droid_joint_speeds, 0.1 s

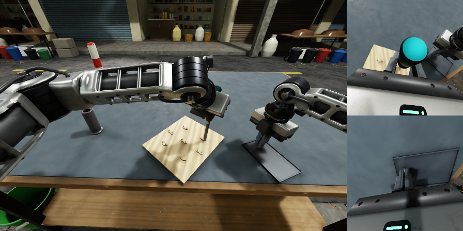R joints 70 56 -68 99 -100 97 103, 455 -289 15, 0 0 -100, -89 -45 0, 2. L joints 90 14 -82 106 -126 73 -119, 474 -99 144, 58 -41 -70, -57 -82 0, 34. Torso joints 254. Base. Camera 127 4 381, 79 4 -61, 5 -100 0

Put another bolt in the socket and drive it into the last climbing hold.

[0.04, 0.00, 0.02, 0.00, 0.03, 0.05, 0.00, 0.96, -0.02, 0.00, -0.02, 0.00, -0.02, -0.01, 0.01, 1.00, 0.000, 0.000, 0.000, 0.00]
